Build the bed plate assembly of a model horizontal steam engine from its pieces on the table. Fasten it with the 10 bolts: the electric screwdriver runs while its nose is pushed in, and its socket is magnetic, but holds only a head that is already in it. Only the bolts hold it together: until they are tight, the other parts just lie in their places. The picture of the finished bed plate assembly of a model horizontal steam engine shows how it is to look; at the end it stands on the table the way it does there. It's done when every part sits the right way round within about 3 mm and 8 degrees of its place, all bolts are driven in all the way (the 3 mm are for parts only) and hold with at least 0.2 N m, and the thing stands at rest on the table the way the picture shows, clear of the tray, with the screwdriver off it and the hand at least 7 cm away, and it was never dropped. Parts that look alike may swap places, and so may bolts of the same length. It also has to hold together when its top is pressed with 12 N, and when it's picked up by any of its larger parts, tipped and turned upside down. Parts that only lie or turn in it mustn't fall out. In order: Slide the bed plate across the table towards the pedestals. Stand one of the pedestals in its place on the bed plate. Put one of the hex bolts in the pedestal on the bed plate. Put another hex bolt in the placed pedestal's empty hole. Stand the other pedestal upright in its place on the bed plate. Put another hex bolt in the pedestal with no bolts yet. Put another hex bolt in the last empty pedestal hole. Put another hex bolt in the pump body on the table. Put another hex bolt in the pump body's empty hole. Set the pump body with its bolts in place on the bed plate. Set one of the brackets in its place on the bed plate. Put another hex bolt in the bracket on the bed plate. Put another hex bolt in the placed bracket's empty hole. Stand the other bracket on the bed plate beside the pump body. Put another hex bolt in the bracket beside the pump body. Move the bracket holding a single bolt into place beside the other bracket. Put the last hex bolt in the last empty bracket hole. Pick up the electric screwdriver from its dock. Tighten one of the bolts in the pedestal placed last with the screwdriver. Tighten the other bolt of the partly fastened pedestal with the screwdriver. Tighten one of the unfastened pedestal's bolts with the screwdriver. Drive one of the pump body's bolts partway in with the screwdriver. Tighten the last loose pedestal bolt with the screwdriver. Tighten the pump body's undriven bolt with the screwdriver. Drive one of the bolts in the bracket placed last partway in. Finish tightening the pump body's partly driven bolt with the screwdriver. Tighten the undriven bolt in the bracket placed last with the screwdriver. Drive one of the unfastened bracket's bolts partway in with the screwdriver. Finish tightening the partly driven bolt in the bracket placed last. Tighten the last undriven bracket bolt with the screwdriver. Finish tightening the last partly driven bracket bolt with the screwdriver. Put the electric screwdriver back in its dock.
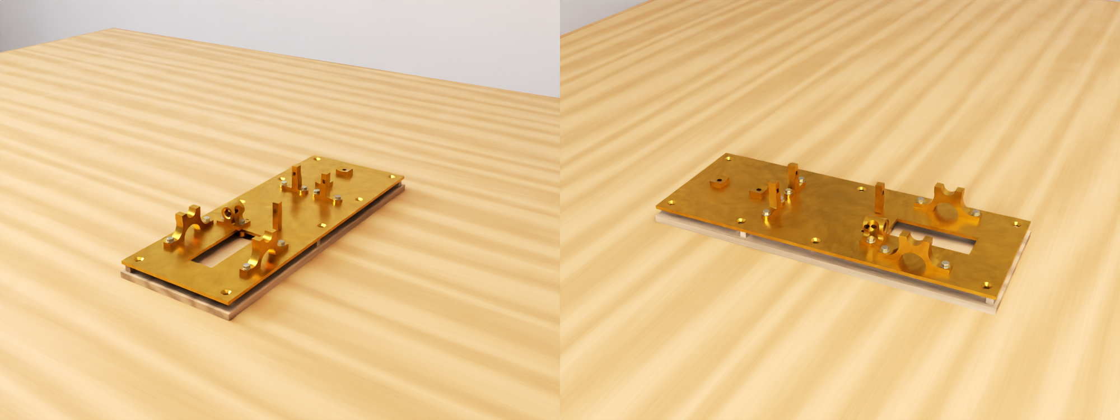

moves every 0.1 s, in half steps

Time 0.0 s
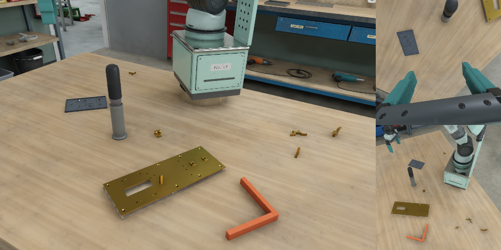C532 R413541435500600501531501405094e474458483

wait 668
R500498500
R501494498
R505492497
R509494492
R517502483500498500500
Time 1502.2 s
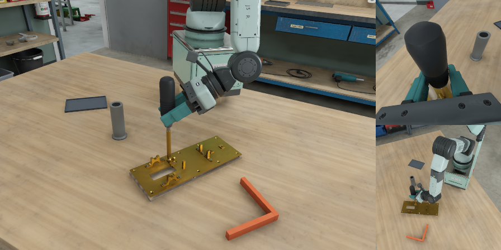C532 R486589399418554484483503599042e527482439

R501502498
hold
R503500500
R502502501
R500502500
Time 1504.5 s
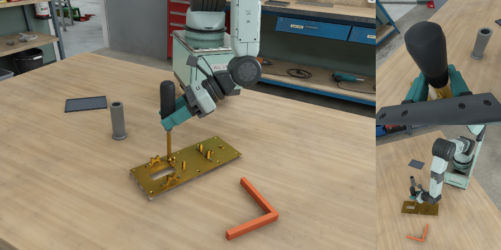C532 R486592399418554484483504599042e527484438

hold
hold
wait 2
Re487506494
hold
hold
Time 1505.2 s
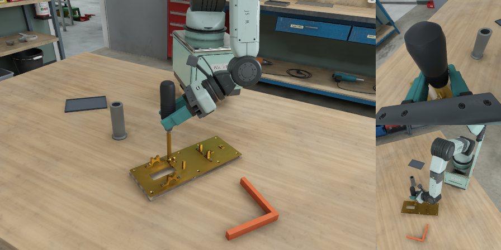C532 R486592399418554484483504599042e526484438

hold
hold
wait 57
R500504503
R500496503
R500488503
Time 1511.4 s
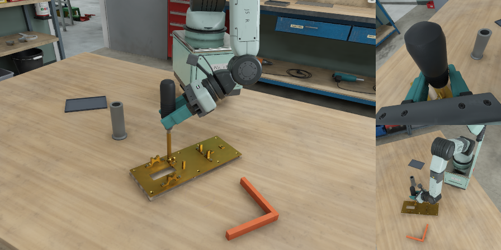C532 R486591399418554484483504599042e526484438

R500478500
R500466500
R497464497502496501500
R494470495503492503500
R491480492503488503500
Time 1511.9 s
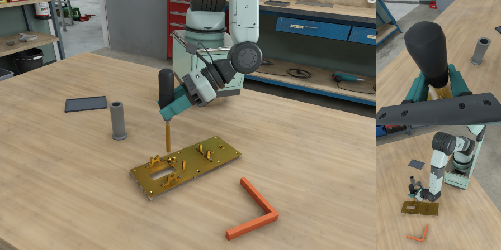C532 R485584398418554482479502598042e525478442

R489490491503486503500
R489498491505486504500
R490504494505486504500
R493510496503490503500
R497512497502494501500
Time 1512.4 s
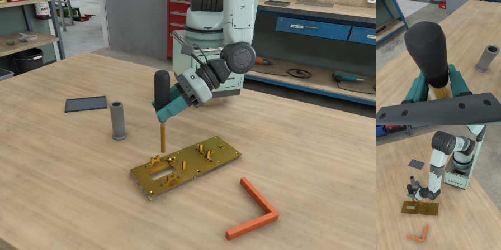C532 R482585397419553475469498595042e524478442

R501514498
R501512498
R500512500
R500510500
R500506500
